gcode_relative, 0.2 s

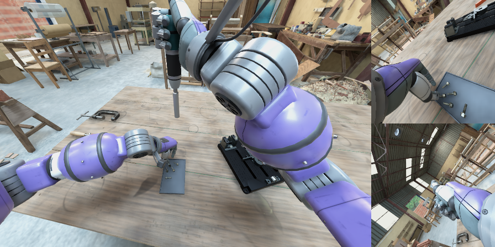R 447 150 507, 4 99 14, 99 -6 13, 0, tips 54 100 78, 22 35 61, 5 32 59, -12 29 55. L 470 134 39, 0 0 -100, -92 39 0, 10, tips 15 -27 124, 16 -60 126, 6 -44 74, -10 -40 66. Base. Head 10 42. Camera 182 15 515, 73 13 -67, 18 -98 0

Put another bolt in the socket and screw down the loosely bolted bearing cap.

T1 G91 G1 X-6.3 Y10.2 Z3.2 A-0.3 B-0.1 C1.7 S0.0
T2 G91 G1 X0.0 Y0.0 Z0.0 A0.0 B0.0 C0.0 S3.2
T2 M100 (thumb) 0.1 -3.0 0.0
T2 M100 (index) -0.1 1.4 0.0
